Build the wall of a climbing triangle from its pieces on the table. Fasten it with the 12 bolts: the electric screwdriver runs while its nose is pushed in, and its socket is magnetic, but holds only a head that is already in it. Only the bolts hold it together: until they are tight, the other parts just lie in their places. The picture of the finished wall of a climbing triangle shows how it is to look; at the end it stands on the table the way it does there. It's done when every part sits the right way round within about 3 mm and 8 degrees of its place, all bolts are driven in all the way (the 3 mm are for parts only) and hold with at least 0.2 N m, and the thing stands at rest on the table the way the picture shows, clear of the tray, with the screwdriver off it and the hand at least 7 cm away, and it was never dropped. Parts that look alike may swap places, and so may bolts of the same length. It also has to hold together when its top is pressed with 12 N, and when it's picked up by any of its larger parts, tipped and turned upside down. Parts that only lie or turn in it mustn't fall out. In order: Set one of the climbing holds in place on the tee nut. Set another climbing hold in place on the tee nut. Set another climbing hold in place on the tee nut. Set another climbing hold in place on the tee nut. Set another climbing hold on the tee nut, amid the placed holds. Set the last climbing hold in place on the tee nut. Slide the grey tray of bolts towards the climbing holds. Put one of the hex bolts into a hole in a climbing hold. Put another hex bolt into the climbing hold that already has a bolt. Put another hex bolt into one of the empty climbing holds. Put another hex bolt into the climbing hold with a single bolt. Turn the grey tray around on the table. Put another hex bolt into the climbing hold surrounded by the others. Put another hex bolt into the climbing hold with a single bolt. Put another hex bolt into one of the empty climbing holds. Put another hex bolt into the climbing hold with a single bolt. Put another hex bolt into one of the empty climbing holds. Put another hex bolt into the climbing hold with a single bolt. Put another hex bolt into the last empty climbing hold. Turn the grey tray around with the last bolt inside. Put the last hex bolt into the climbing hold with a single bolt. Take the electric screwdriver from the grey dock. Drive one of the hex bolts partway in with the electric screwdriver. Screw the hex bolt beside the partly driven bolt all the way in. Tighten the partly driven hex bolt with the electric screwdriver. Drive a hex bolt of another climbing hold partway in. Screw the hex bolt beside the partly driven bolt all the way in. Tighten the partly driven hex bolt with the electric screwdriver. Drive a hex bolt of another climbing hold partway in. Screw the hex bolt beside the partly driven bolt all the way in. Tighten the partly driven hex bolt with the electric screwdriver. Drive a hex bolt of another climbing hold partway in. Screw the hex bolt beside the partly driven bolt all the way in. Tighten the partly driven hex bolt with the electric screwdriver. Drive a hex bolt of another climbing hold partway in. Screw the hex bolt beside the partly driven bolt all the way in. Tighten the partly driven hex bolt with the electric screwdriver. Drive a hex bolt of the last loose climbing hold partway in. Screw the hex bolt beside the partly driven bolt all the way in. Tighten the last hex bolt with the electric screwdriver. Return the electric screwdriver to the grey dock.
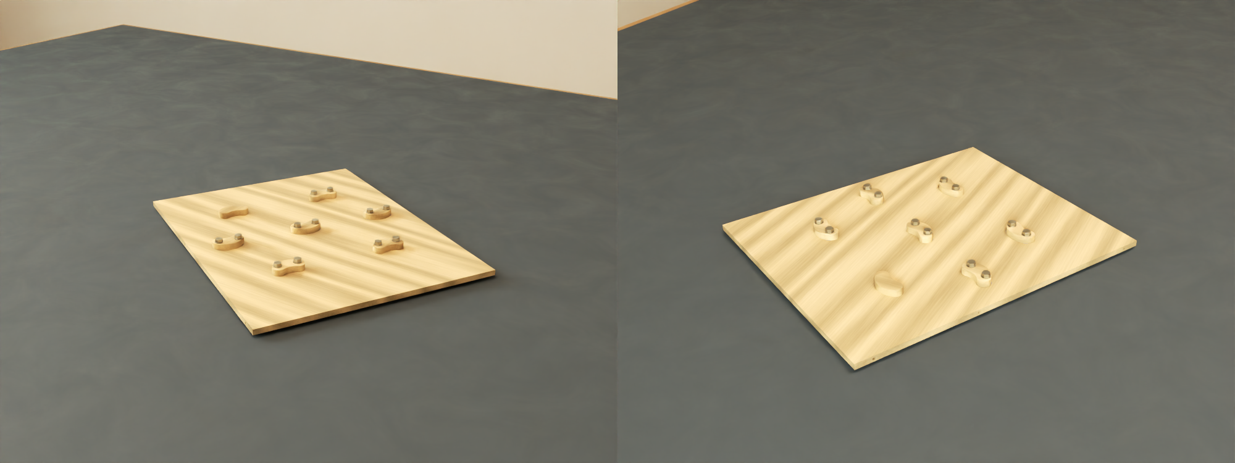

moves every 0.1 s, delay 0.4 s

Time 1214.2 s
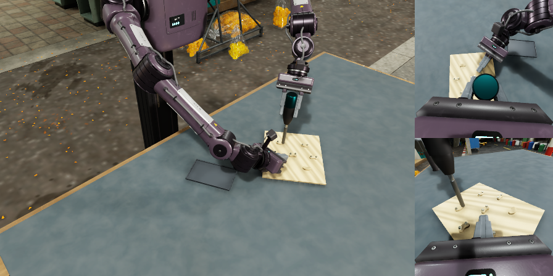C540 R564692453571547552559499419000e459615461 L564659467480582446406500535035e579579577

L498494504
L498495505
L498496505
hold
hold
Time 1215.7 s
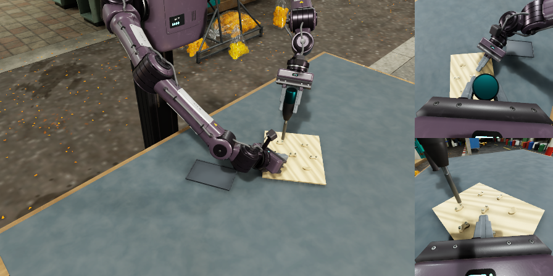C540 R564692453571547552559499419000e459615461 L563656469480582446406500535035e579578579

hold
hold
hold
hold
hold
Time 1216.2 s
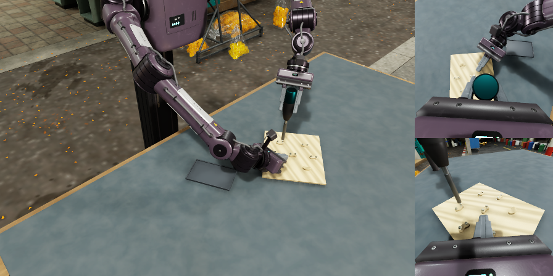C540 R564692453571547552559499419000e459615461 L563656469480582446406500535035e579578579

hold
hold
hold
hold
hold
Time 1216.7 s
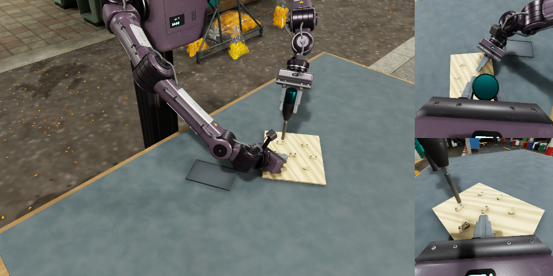C540 R564692453571547552559499419000e459615461 L563656469480582446406500535035e579578579

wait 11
L500499501
L500501502
L500502503
L500502502
L500502501
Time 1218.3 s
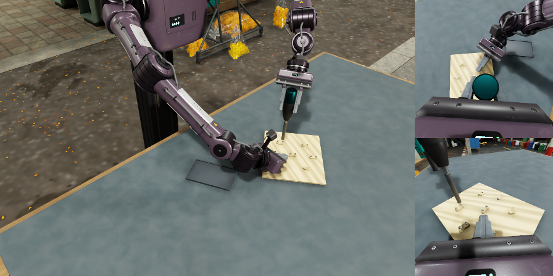C540 R564692453571547552559499419000e459615461 L563656469480582446406500535035e579578579

L500502501
L500502501
L500501501
L500501501
hold
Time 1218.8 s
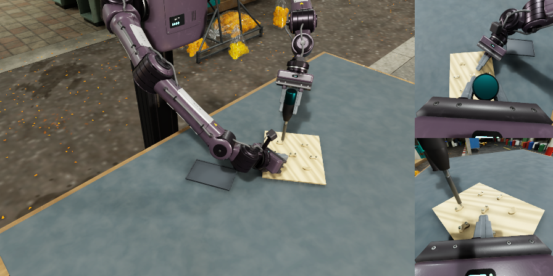C540 R564692453571547552559499419000e459615461 L564658470480582446406500535035e579579580

L500500499
L499499498
hold
L499499499
hold
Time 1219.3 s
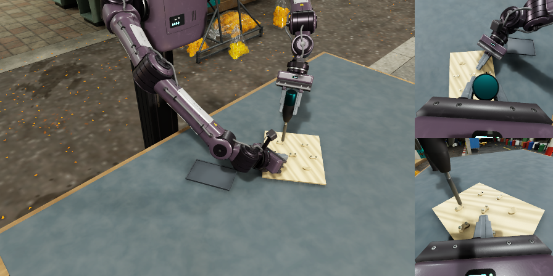C540 R564692453571547552559499419000e459615461 L564659470480582447406500535035e580579580

hold
L500500500
L500500500
hold
hold
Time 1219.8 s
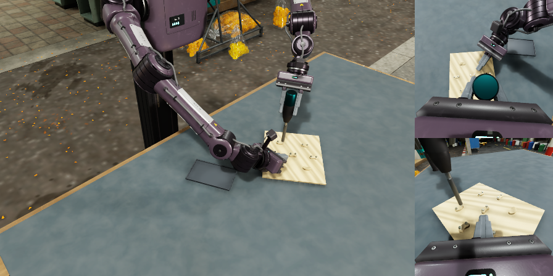C540 R564692453571547552559499419000e459615461 L564659469480582447406500535035e579579579

hold
hold
hold
hold
hold
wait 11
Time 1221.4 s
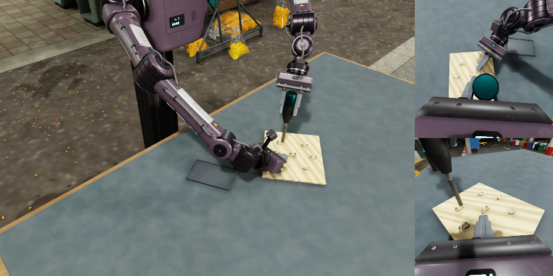C540 R564692453571547552559499419000e459615461 L564659469480582446406500535035e579579579

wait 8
L500500501
L500502500
L500504500
L500506500
hold
L499504501
hold
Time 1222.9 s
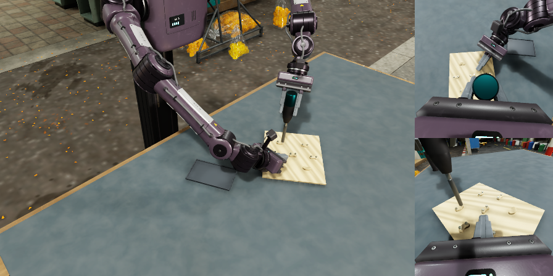C540 R564692453571547552559499419000e459615461 L564659469480582446406500535035e579579579

L499504501
hold
hold
hold
L500505501e499500497
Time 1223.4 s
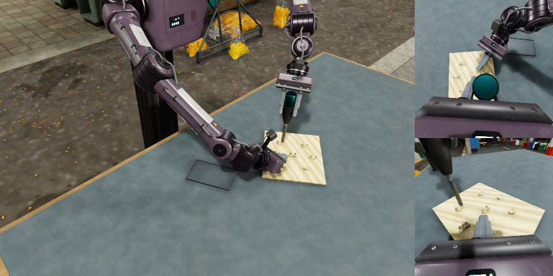C540 R564692453571547552559499419000e459615461 L564659469480582446406500535035e579580579

hold
hold
hold
L500505501
hold
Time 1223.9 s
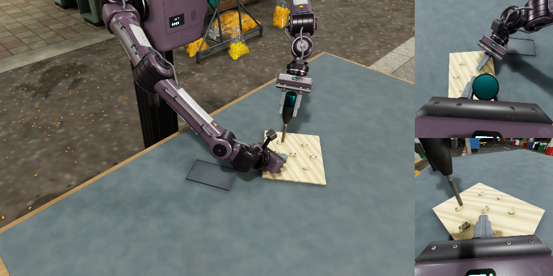C540 R564692453571547552559499419000e459615461 L564660469480582446406500535035e579579579

hold
hold
L499505501
hold
hold
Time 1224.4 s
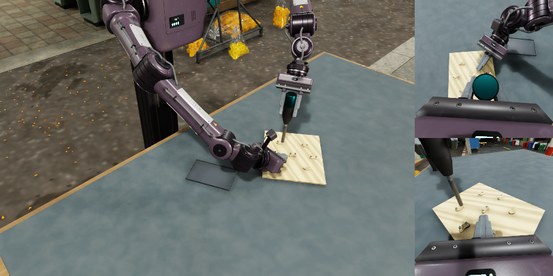C540 R564692453571547552559499419000e459615461 L564660469480582446406500535035e579579579

hold
hold
hold
hold
L499505501
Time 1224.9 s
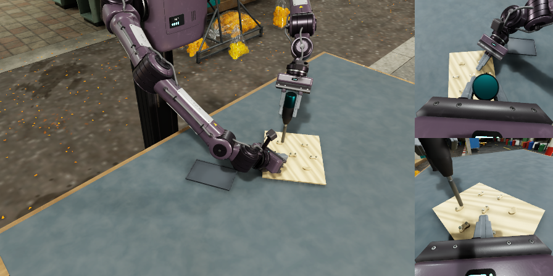C540 R564692453571547552559499419000e459615461 L564660469480582446406500535035e579579579

hold
hold
hold
hold
L500504501
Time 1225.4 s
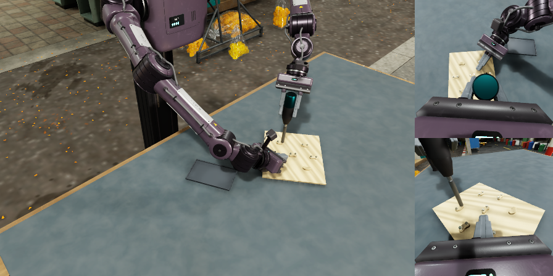C540 R564692453571547552559499419000e459615461 L564660469480582446406500535035e579579579

hold
hold
hold
hold
hold
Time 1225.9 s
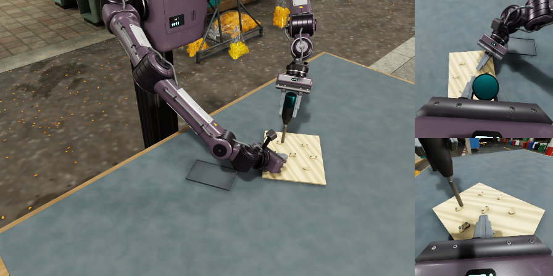C540 R564692453571547552559499419000e459615461 L564660469480582446406500535035e579579579

hold
L500505501
hold
hold
hold
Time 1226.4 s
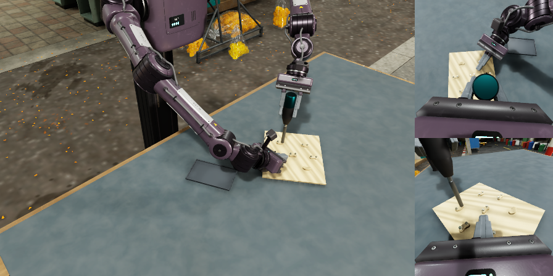C540 R564692453571547552559499419000e459615461 L564660469480582446406500535035e579580579

hold
hold
hold
hold
L500502501
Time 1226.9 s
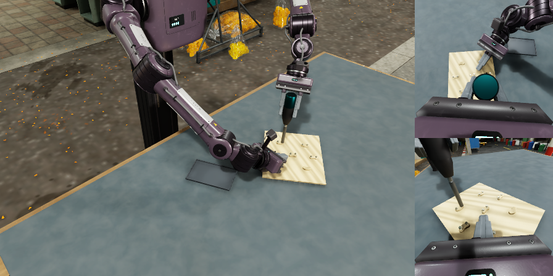C540 R564692453571547552559499419000e459615461 L564661469480582446406500535035e579580579

L500498501
L500497501
hold
hold
hold
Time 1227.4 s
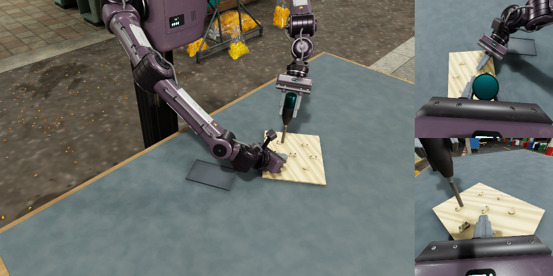C540 R564692453571547552559499419000e459615461 L564660469480582446406500535035e579580579

hold
hold
hold
hold
hold
